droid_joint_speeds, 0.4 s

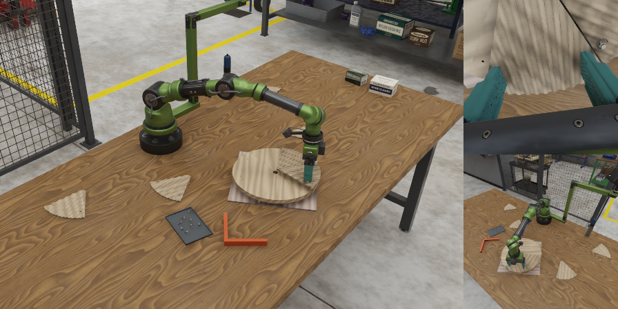R joints -16 65 -1 36 -26 91 -39, 586 165 67, 3 2 -100, -46 89 0, 88. Camera 1272 -1065 1079, -53 63 -57, 76 65 2

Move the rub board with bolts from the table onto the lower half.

[0.01, -0.01, 0.01, 0.08, 0.02, -0.08, 0.03, 0.00]
